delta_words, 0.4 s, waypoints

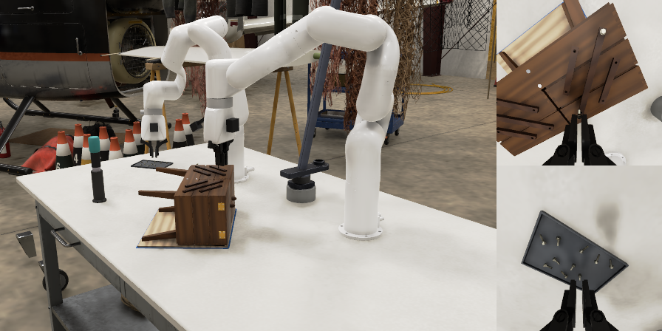R -399 574 2239, 0 98 -21, 98 4 20, 8. L -86 426 1589, 0 100 0, 57 0 82, 5. Camera 635, 0 27 96, 100 2 0

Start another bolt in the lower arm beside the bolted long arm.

R right 2 down 7 near 10 open 1 L right 8 down 5 near 3 close 5
